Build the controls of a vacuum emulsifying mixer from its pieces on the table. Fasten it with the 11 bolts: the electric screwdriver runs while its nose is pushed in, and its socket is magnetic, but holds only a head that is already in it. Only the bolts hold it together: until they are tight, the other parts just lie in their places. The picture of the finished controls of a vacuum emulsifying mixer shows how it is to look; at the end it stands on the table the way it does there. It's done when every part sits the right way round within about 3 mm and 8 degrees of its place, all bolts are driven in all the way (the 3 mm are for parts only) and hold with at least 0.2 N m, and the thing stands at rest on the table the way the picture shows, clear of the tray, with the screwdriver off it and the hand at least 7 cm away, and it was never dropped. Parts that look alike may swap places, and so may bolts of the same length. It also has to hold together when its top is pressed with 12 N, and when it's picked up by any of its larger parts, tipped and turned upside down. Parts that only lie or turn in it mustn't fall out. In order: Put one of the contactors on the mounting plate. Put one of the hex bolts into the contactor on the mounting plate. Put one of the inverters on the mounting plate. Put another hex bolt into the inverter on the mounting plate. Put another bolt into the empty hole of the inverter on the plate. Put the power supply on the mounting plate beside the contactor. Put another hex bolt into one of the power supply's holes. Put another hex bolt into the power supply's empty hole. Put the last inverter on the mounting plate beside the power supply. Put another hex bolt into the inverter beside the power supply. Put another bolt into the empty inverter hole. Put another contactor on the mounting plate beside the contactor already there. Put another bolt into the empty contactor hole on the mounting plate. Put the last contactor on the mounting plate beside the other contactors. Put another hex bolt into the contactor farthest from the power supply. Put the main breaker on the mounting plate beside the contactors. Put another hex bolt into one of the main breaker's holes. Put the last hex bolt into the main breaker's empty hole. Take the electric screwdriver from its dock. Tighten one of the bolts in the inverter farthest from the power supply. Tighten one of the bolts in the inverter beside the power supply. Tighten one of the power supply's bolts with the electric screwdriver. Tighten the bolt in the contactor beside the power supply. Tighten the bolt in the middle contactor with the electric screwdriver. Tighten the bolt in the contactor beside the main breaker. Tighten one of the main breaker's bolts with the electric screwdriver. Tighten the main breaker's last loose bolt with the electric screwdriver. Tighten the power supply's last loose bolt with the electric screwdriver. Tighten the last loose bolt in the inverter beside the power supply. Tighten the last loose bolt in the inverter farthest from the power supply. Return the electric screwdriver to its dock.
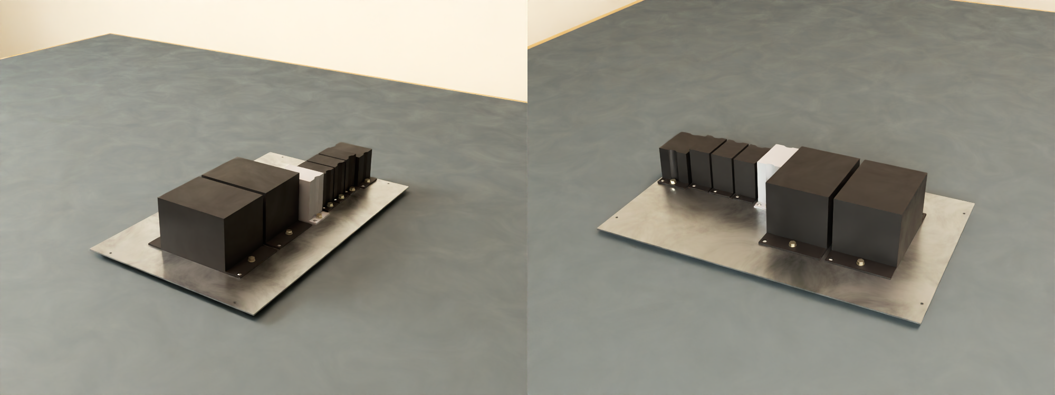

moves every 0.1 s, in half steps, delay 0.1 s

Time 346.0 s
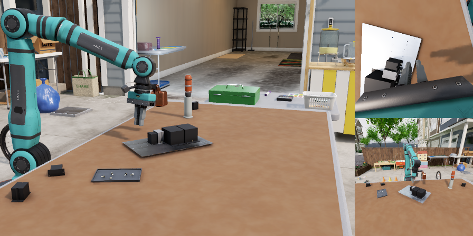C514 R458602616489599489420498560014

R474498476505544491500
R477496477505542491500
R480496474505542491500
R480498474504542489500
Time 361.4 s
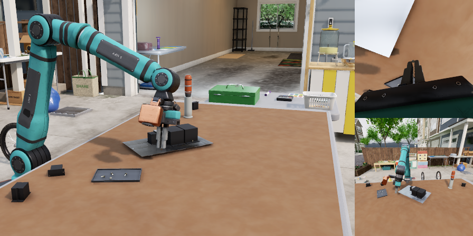C514 R487607564496598481598500480006

R525498552529464496500
R523498553529464496500
R522498551528464499500
R522496551529466501500
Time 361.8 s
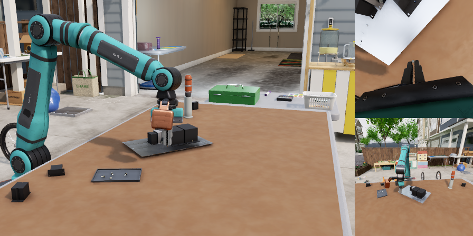C514 R491607574500600498600500503006

R522496551529466502500
R522494551528466505500
R521494552528464505500
R521496552527464508500
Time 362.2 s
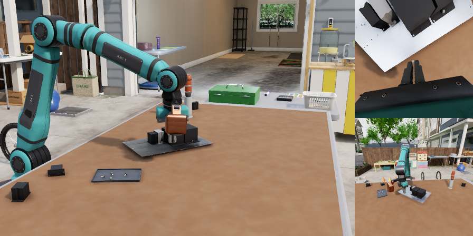C514 R495607582497599513598500522006

R518498551527466508500
R517502549524468509500
R517508549521474508500
R517516549517478508500
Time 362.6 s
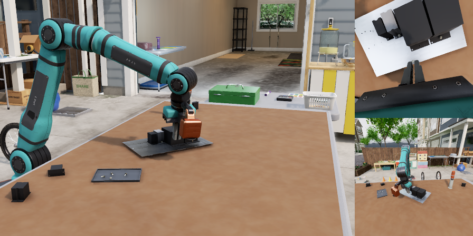C514 R499607592487595528590500544006

R515524539
R509526526505494502500
R504518514
hold
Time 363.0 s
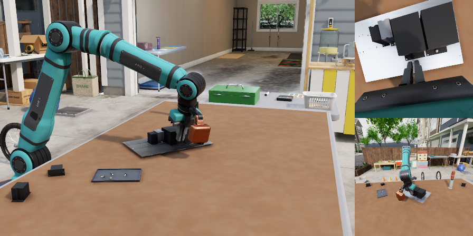C514 R501611597482593531587500550006

hold
R498498501
hold
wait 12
R494504507
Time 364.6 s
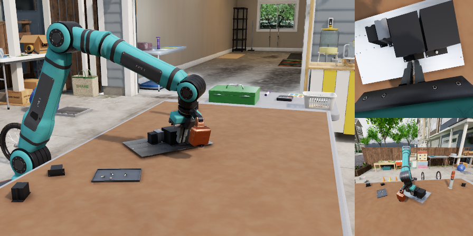C514 R501612597483593531587500549006

R493510514
R493516514
R496516511
R497512503
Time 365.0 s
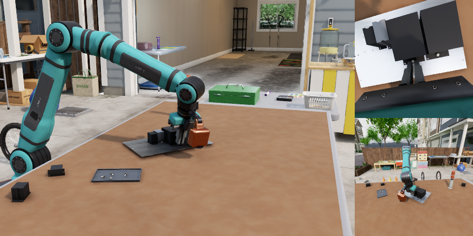C514 R500615599483593531587500549006

R499508503
hold
hold
hold
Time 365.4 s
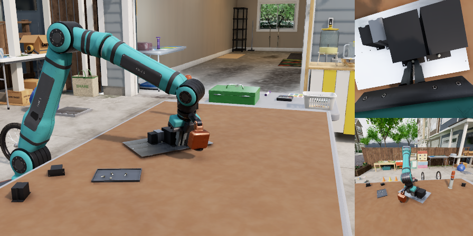C514 R500616599483593531587500549006

hold
hold
hold
hold
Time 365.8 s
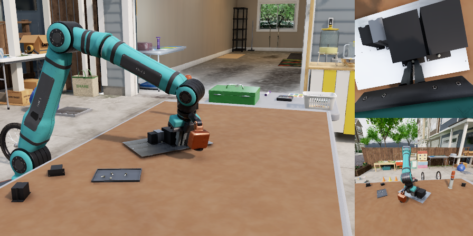C514 R500616599483593531587500549006

hold
hold
hold
hold
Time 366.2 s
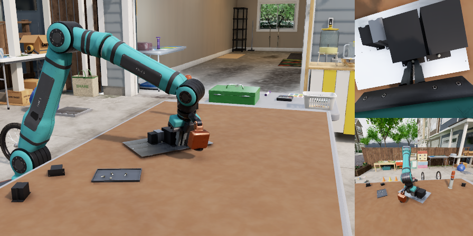C514 R500616599483593531587500549006

hold
hold
hold
hold
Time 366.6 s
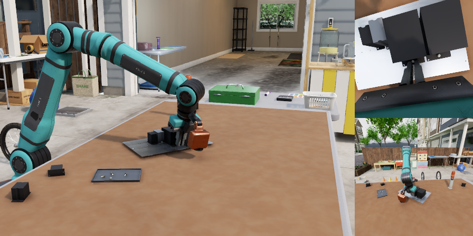C514 R500616599483593531587500549006

R498498501500500500514
R498498501500500500504
hold
hold
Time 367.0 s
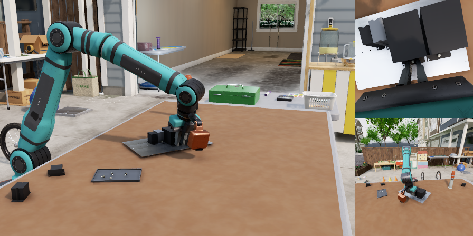C514 R500616599482593531587500549010

hold
hold
hold
hold
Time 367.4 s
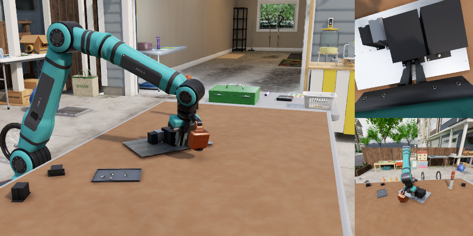C514 R500616599482593531587500549010

hold
hold
hold
hold
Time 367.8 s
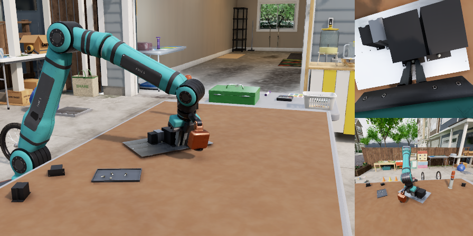C514 R500616599482593531587500549010

hold
hold
hold
hold
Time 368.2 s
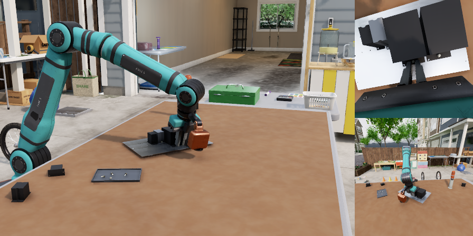C514 R500616599482593531587500549010

hold
hold
hold
hold
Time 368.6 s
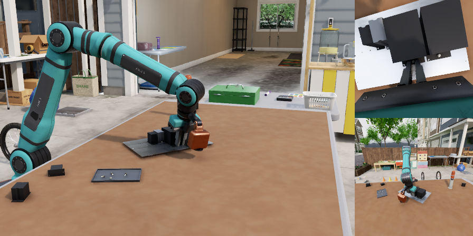C514 R500616599482593531587500549010

hold
hold
hold
hold
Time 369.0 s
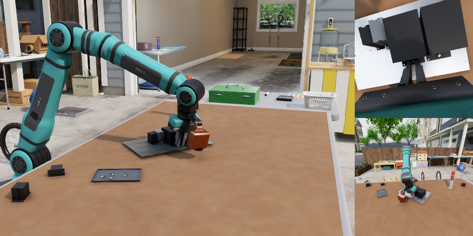C514 R500616599482593531587500549010

hold
hold
hold
hold
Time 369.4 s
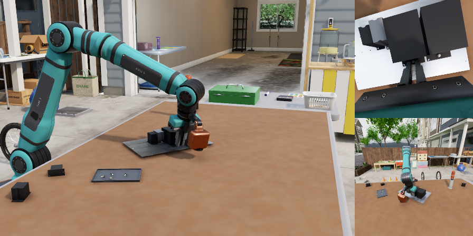C514 R500616599482593531587500549010

hold
hold
hold
hold
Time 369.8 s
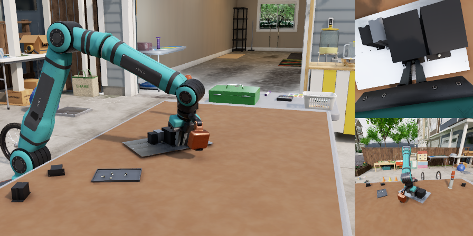C514 R500616599482593531587500549010

hold
hold
hold
hold
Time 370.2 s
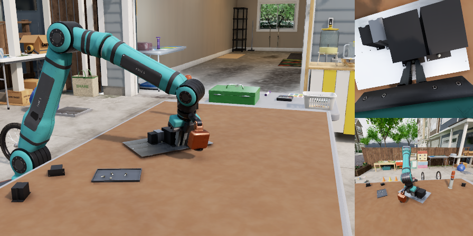C514 R500616599482593531587500549010

hold
hold
hold
hold
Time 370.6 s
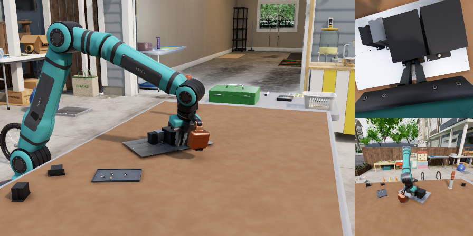C514 R500616599482593531587500549010

hold
hold
hold
hold
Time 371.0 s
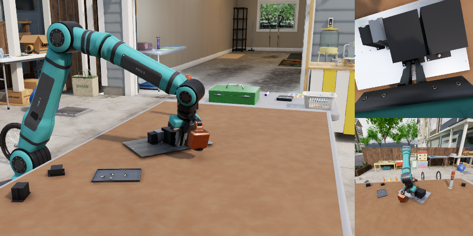C514 R500616599482593531587500549010

hold
hold
hold
hold
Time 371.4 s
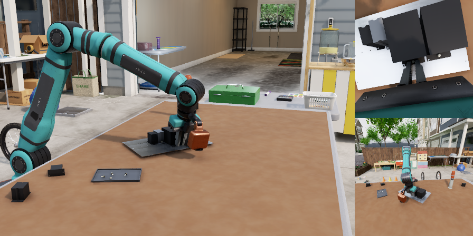C514 R500616599482593531587500549010

hold
hold
hold
hold
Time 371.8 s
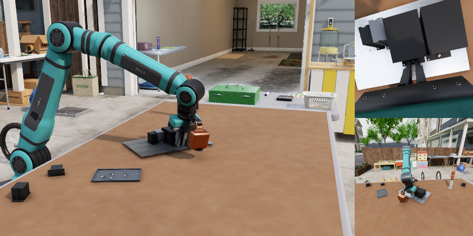C514 R500616599482593531587500549010

hold
hold
hold
hold
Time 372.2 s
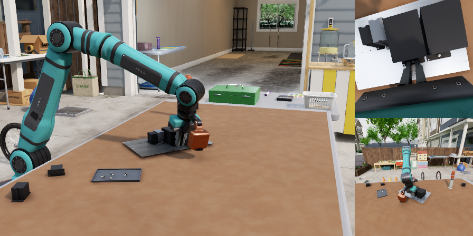C514 R500616599482593531587500549010

hold
hold
hold
hold
